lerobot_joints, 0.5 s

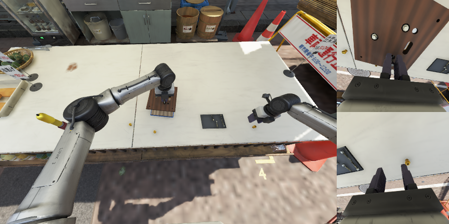R joints 73 76 -93 94 88 -70 24, 456 -507 83, -1 6 -100, -11 -99 -6, 40. L joints 76 10 -82 73 75 -93 62, 584 5 143, 0 4 -100, 1 -100 -4, 11. Torso joints 304. Base. Head -2 63. Camera 223 -3 673, 45 -2 -89, -4 -100 0
{"right_j1.pos": 72.9, "right_j2.pos": 75.6, "right_j3.pos": -92.7, "right_j4.pos": 93.8, "right_j5.pos": 88.0, "right_j6.pos": -70.3, "right_j7.pos": 24.1, "right_grip.pos": 43, "left_j1.pos": 76.2, "left_j2.pos": 10.4, "left_j3.pos": -82.1, "left_j4.pos": 73.2, "left_j5.pos": 74.6, "left_j6.pos": -92.8, "left_j7.pos": 62.0, "left_grip.pos": 12, "t1.pos": 304.0, "forward.pos": 0.0, "left.pos": 0.0, "turn_left.pos": 0.0, "pan.pos": -2.4, "tilt.pos": 63.0}

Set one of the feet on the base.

{"right_j1.pos": 70.0, "right_j2.pos": 76.6, "right_j3.pos": -93.6, "right_j4.pos": 90.4, "right_j5.pos": 84.8, "right_j6.pos": -66.8, "right_j7.pos": 15.0, "right_grip.pos": 43, "left_j1.pos": 76.2, "left_j2.pos": 10.3, "left_j3.pos": -82.1, "left_j4.pos": 73.2, "left_j5.pos": 74.6, "left_j6.pos": -92.8, "left_j7.pos": 62.0, "left_grip.pos": 8, "t1.pos": 304.0, "forward.pos": 0.0, "left.pos": -0.2, "turn_left.pos": 0.0, "pan.pos": -2.4, "tilt.pos": 63.0}
